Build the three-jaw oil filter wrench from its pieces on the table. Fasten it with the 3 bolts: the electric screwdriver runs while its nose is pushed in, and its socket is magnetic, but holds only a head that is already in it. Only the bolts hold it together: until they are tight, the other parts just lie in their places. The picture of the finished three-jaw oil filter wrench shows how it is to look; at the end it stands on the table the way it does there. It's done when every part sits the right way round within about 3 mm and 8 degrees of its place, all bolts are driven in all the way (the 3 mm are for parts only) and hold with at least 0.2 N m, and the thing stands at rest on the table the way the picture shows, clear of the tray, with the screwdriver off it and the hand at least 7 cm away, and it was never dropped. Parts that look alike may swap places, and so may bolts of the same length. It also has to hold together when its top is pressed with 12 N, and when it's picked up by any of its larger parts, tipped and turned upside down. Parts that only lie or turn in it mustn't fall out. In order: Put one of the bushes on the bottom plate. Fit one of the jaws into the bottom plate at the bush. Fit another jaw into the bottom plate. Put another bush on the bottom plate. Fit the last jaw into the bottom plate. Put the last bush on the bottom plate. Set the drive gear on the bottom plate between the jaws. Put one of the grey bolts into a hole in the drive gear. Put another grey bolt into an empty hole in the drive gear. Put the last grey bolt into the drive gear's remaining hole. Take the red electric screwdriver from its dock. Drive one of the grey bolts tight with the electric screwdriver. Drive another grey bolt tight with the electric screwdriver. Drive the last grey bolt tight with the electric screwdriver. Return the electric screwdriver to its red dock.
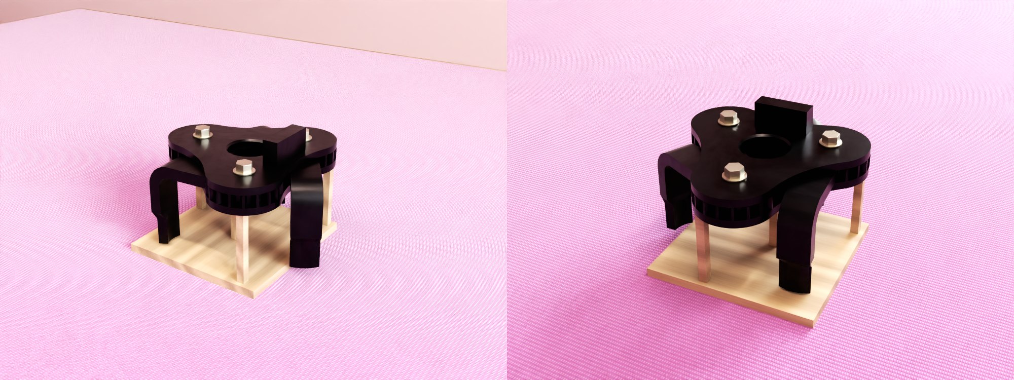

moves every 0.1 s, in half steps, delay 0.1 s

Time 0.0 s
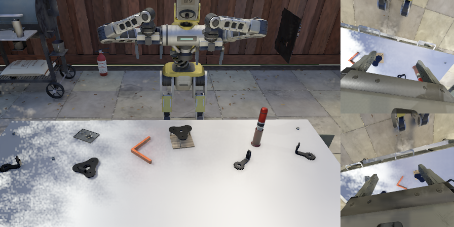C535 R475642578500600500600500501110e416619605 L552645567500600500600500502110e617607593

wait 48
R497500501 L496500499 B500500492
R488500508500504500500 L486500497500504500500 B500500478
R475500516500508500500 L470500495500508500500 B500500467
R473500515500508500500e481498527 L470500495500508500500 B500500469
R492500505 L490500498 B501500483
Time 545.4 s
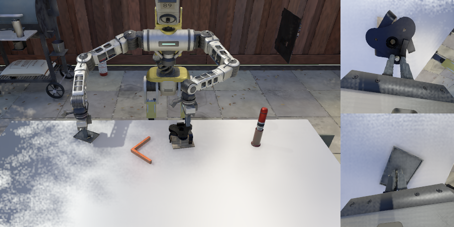C535 R390729522500600500479500598005e386654591 L525708522501600499485501599017e581650567

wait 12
R500490500
R500478500
R510458502501502498500
R528444505500502496500
R558442510500502489500
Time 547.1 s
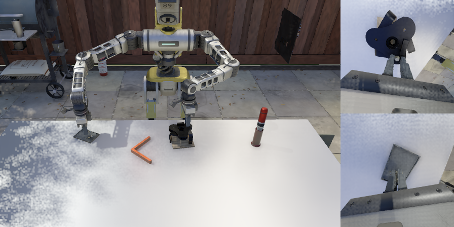C535 R393720523501600500480500598005e384651593 L525708522501600500485501599017e581650567

R584450516502504484500
R599460517501506481500e495486502
R604468519502506479500
R606472520502506479500 L500492500
R607472518502504479500 L498480499
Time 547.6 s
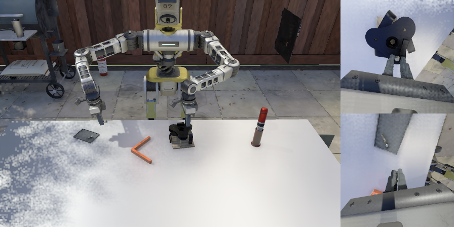C535 R419709527518598500485503599005e383648594 L525707522501600500485501599017e581649567

R606472515502504479500 L494462504500514506500
R603472517504506480500 L489444513499534514507
R604472519504506480500 L484440519496554522500
R606470520502504479500 L479444526493570529500
R605470517502504479500 L476452529488576532500e542494519
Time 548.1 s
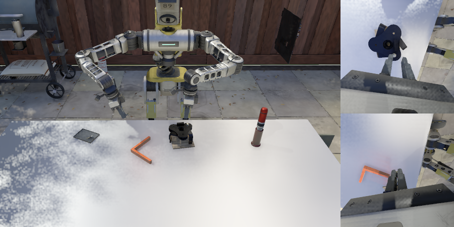C535 R449701532536593500490503599005e386650590 L521694526485599499523505597024e587646569

R606470515504504480500e523504475 L473456530483578532500
R604470515504504480500 L473458530477576532500e534508522
R601470516502504479500 L475462531472574532500
R603472517502506479500 L478466530468574533500
R606468515504506480500 L476460527464572533500
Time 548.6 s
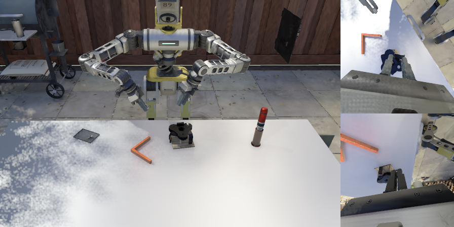C535 R477693537553585500495502600005e393652583 L514683535454589499574539554024e597648575

R601470516503504482500 L479462526463564529500
R590470516502502484500 L482466525465554525500
R568476512503502486500 L486474518470538521500
R545484507501502492500 L491484512480524514500
R520492504500502496500 L496494505491512507500
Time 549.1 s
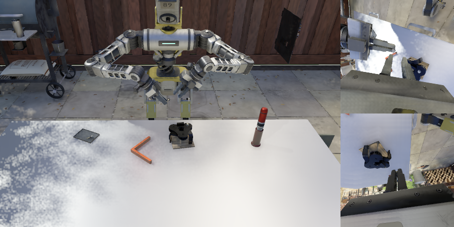C535 R499686540564577501498500600005e402654575 L510674540436577498577564504024e602652580

R506498502
R500500500 L500500500
hold
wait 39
L496504500
L487510501498500499500
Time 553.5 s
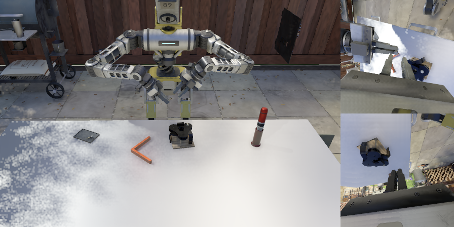C535 R500686540564576500499500600005e402654575 L509675540435576499576565502024e602653580

L480516503497500497493
L478520502
L480520501
L485518501
L489512500500498500500
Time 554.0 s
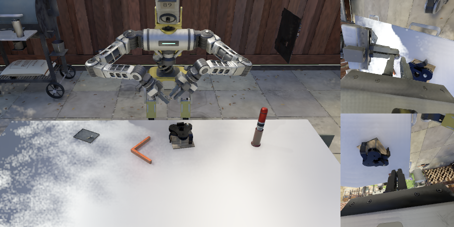C535 R500686540564576500499500600005e402654575 L504679541436577498577564501017e599655578

L496506500
hold
hold
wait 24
L500500500500500500483
hold
